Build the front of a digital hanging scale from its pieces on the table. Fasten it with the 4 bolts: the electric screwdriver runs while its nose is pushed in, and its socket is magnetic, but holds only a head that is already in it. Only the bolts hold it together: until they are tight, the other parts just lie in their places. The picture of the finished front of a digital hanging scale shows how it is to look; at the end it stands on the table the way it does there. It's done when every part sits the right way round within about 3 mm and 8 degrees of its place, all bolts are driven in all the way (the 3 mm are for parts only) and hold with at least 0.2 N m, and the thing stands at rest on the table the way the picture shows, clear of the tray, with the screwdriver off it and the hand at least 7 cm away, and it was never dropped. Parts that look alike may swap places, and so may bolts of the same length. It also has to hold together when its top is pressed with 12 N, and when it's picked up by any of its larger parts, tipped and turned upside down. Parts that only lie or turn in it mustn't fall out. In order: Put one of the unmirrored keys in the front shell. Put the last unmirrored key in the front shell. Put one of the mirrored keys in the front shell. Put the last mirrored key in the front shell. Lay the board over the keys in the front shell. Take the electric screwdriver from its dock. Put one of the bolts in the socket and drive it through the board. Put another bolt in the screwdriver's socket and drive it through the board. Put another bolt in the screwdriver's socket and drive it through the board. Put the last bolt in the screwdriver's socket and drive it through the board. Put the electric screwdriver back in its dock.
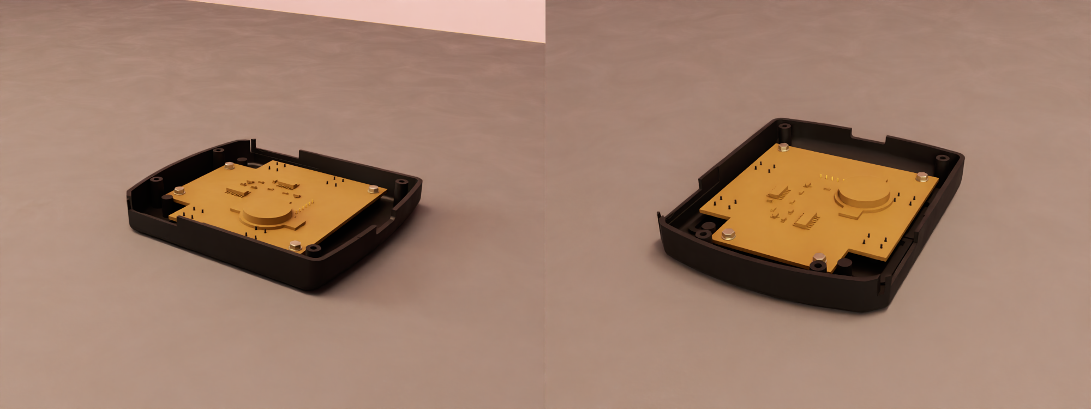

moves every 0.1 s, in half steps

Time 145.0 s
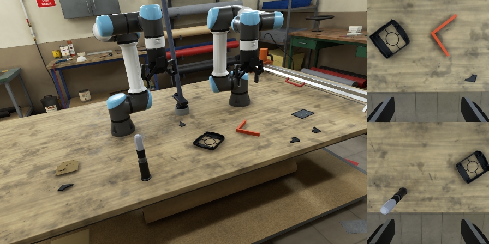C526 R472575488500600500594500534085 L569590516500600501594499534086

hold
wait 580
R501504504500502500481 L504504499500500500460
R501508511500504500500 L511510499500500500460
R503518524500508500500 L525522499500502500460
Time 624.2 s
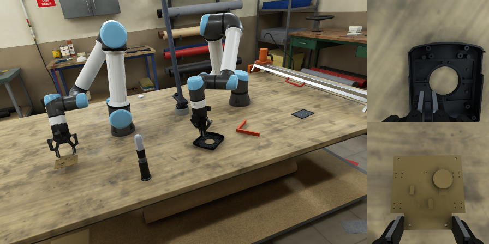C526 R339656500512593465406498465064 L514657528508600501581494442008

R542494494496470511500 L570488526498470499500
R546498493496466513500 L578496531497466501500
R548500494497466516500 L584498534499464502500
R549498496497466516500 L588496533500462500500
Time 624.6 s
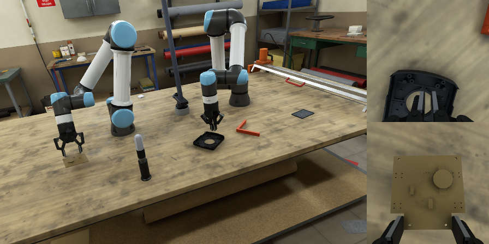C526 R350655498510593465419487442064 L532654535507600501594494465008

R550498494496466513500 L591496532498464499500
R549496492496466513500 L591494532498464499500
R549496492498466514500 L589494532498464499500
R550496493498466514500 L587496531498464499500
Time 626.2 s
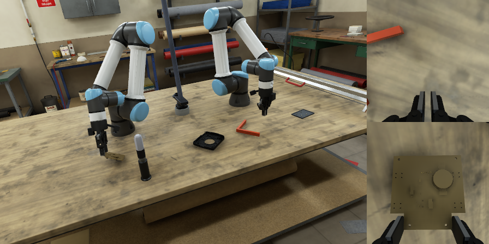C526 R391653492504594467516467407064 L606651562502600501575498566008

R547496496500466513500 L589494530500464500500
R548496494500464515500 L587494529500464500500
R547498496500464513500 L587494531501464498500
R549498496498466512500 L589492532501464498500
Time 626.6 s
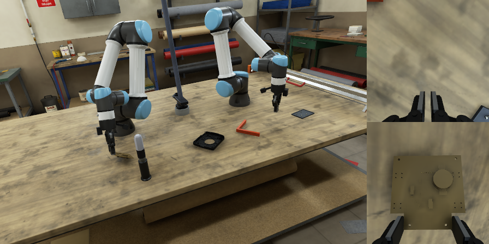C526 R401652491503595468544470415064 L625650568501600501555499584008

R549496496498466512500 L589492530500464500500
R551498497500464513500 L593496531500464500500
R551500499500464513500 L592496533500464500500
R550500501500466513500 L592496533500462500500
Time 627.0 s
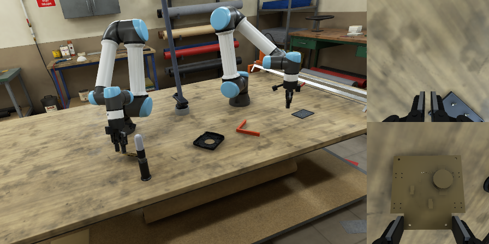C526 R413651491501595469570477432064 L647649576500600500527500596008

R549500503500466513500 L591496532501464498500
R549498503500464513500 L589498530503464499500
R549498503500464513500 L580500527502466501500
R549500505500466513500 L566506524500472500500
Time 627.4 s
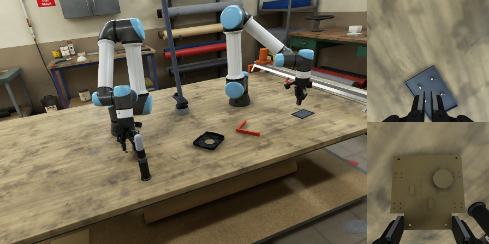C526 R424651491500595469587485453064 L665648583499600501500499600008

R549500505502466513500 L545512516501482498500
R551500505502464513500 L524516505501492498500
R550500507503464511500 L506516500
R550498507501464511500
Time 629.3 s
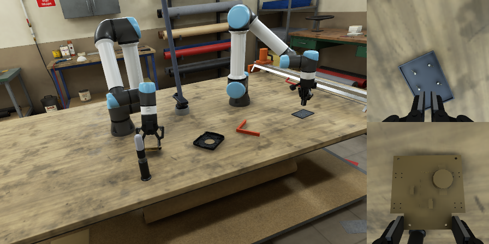C526 R450651495495595471598510517064 L672651584500600501492499600008

R549498511503464511500 L500500500
R546500514503466511500
R545500516503466511500
R545500518505464512500
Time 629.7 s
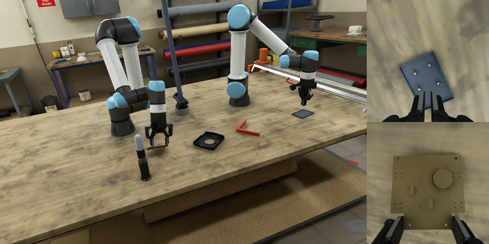C526 R460651498494595471589518542064 L672651584500600501492499600008

R545500518505464512500
R544500520503464511500
R544500522503464511500
R544500522505466512500
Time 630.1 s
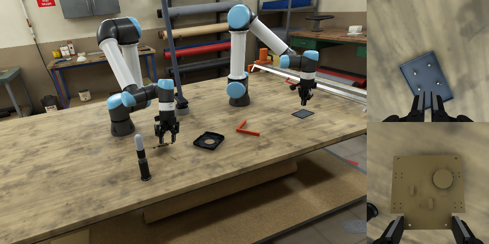C526 R470651503493596472572525565064 L672651584500600501492499600008

R544500520505466512500
R545502522505464512500
R545502524503464511500
R543502524505464512500
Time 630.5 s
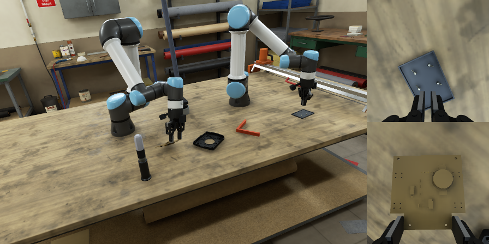C526 R479651508491596472550529582064 L672651584500600501492499600008

R543500524505466512500
R545498524505466512500
R543496524505464510500
R539498523505464510500
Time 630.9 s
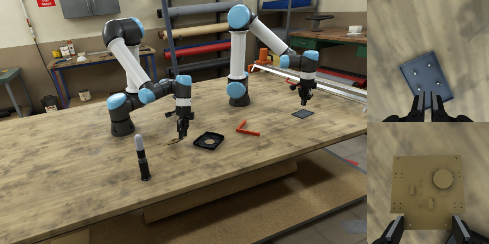C526 R489651513490596473523529593064 L672651584500600501492499600008

R539500523505464512500
R541502523505464512500
R544500522505466510500
R543502524507466511500
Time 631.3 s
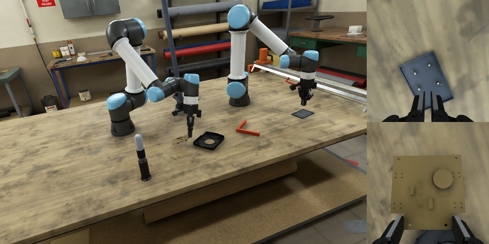C526 R497651517488596473499527596064 L672651584500600501492499600008

R545500524507464513500
R543500524505464512500
R543500524505464510500
R543502524507466511500
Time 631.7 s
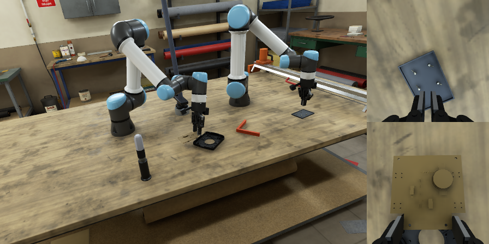C526 R507651523487596474467520592064 L672651584500600501492499600008

R545500524507466511500
R545500522507466511500
R545500524505464510500
R543502524507464511500
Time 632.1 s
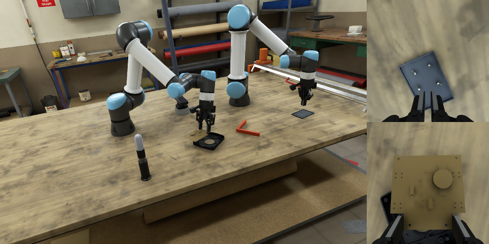C526 R517652528485596475443512581064 L672651584500600501492499600008

R544500522507464511500
R542504521507464511500
R540506519505466510500
R533514516506472508500
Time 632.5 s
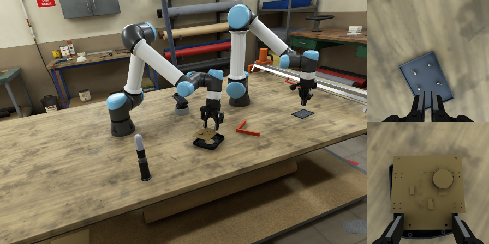C526 R526653533484596476423503564064 L672651584500600501492499600008

R525522514505480506500
R514526509501490503500
R505524504
R500514500
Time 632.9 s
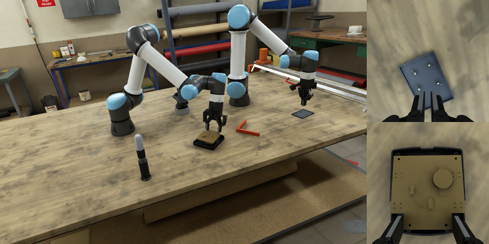C526 R529658534483596476419501559064 L672651584499600501492499600008

R500506500
hold
hold
hold
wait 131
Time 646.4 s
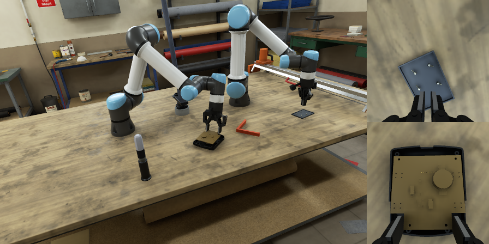C526 R529658534483596476419501559064 L672651584499600501492499600008

hold
hold
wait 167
R500502500
R502508501
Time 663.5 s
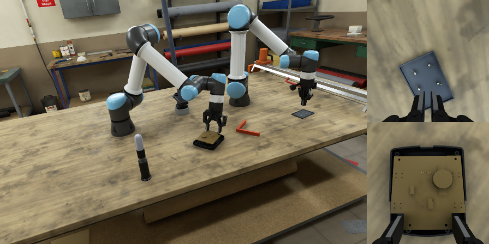C526 R529658534483596476419501559064 L672651584499600501492499600008

R501514503
R501516503
R501516503
R499514502
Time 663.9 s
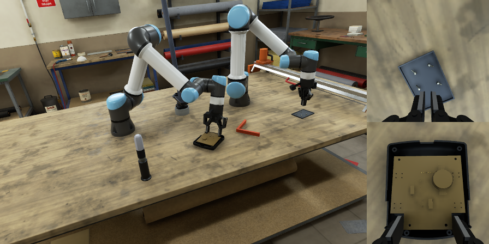C526 R529661534483596476419501559064 L672651584499600501492499600008

R499510502
R500504500
hold
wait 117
R499502497502498501500
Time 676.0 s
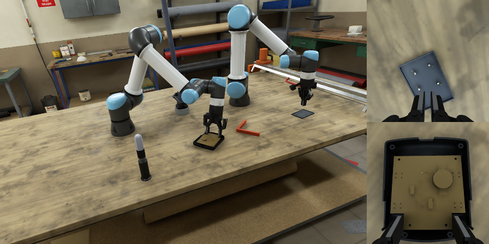C526 R529663535483596476419501559064 L672651584499600501492499600008

R497502495503498499500
hold
R500502500
R500502500
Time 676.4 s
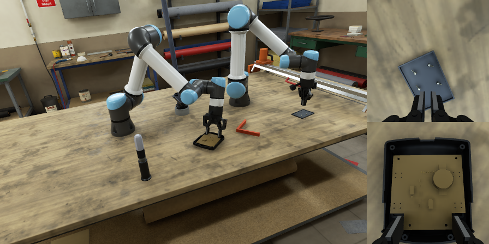C526 R529663534484596476419501558064 L672651584499600501492499600008

hold
R500502500
hold
hold
hold
R500502500
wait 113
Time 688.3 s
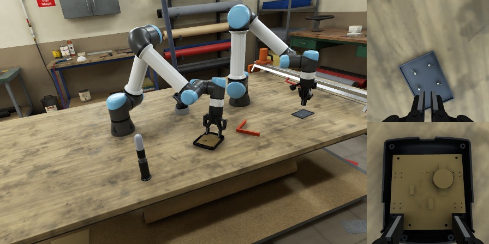C526 R529664534484596477419501558064 L672651584499600501492499600008

R500502500500500500514
R500502500500500500507
hold
hold
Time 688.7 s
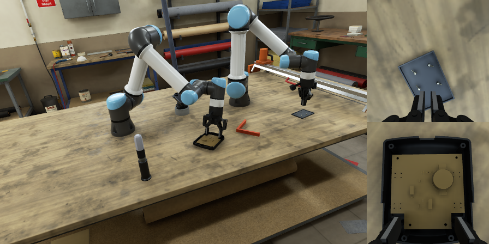C526 R529664534484596477419500558072 L672651584499600501492499600008

hold
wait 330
R498498499
R498490499 L501500498500504500500
R499478497 L499500497500510500500
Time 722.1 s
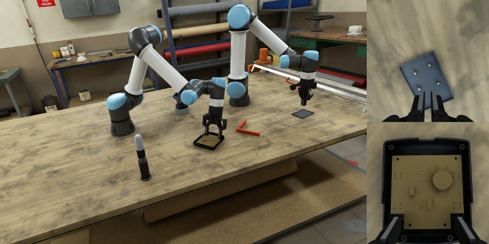C526 R528664534484596477419501558072 L672651584499600501492499600008

R497460495 L499500497497516501500
R491448489500502500500 L499498497497524501500
R472446475499512496500 L497498495496532501500
R452454458500522492478 L496500492495536503500
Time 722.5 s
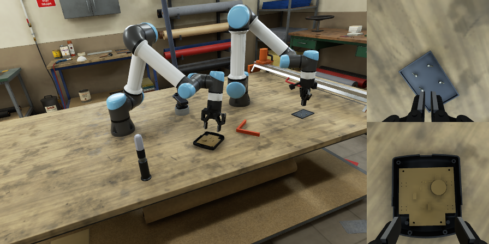C526 R527655532484596477419501559072 L671651584499600499507501600008

R442456444501528490500 L497500495495536503500
R437456441503530490500 L497500495496536501500
R433456439502532492500 L497500495496538501500
R432456441500532492500 L495500494496538501500
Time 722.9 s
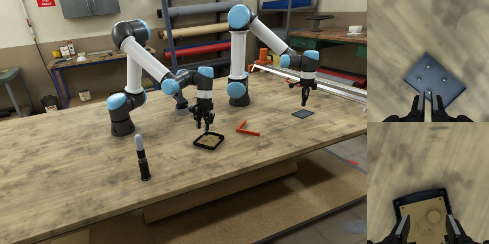C526 R512644519488597481436507577050 L671651582496600496537505593008

R430456441500532492500 L497500495496536501500
R430456441502532492500 L497498495494536500500
R432458441502532492500 L497500495494536500500
R433456440502532492500 L498500493494538498500
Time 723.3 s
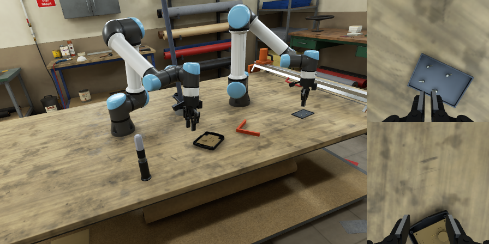C526 R497634506491598485457510590050 L670651581494600493561509578008

R436456443504530495500 L497500495494538498500
R436456443504532495500 L495498494494536498500
R435454440502532494500 L497498495494536498500
R433456440502532494500 L497500495494536498500
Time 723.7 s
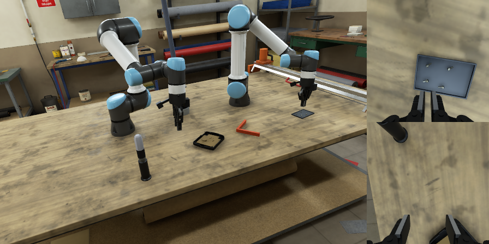C526 R483625493493599489480509598050 L669650580493599490581511558008

R433456440504532495500 L497500495494536498500
R432456437504532495500 L497500495494538498500
R432454437504532495500 L497500495492538498500
R431456439506532495500 L497500495492536498500
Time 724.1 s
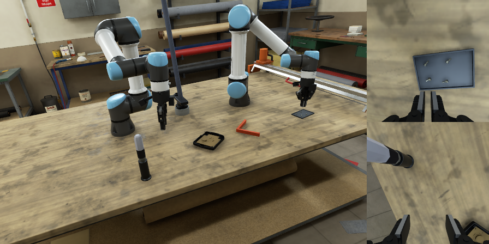C526 R468615480496600493505507600050 L669651579491599487594512532008

R433454438505532497500 L497500495492536498500
R433454438505532497500 L497500495492536498500
R433454440503532497500 L497500495492536498500
R436462443503530497500 L497500495493536496500
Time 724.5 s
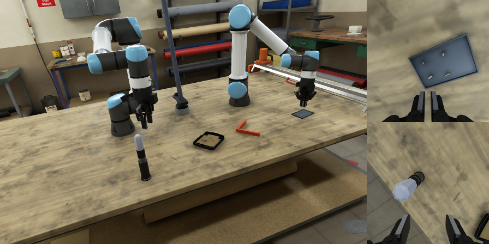C526 R453605467498600497529503596050 L668650577489598484599512505008

R446482450505526497500 L497502495493538496500
R461504463504520499500 L497502497493536496500
R479516481 L497502497493536496500
R493516496500502500500 L497500495491536495500
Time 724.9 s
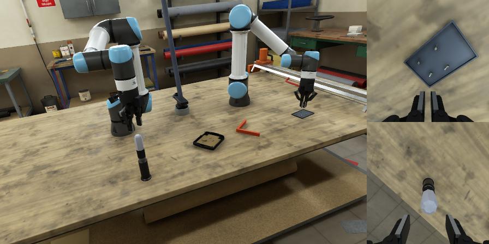C526 R444604459500600500542500591050 L667651577488598482597508476008

R498512499 L497502495491536495500
R500504500 L499502497491534495500
L499502497493530496500
L499506497495524496500
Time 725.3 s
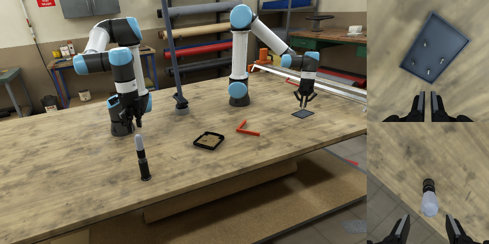C526 R444605459500600500542500591050 L667651576486597479589503455008

L497514495497514497500
L497518495
L497512497
hold
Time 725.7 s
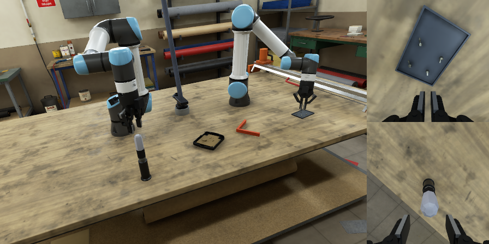C526 R444605459500600500542500591050 L666654575486597479585501447008

hold
hold
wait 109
R500502500500502500500
R500504500500506500500
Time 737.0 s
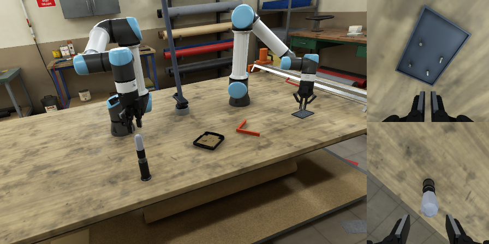C526 R444606459500600500543500590050 L666654575486597479585501447008

R502508501500512500500
R501512503500518500500
R501516503500524500500
R501520503500528500500
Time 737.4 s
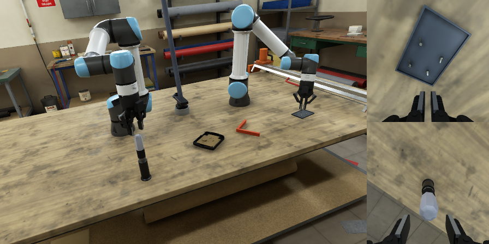C526 R444609459500600500557500582050 L666654575486597479585501447008

R501526503500526500500
R501534503500518500500
R499544502500510500500
R498550499
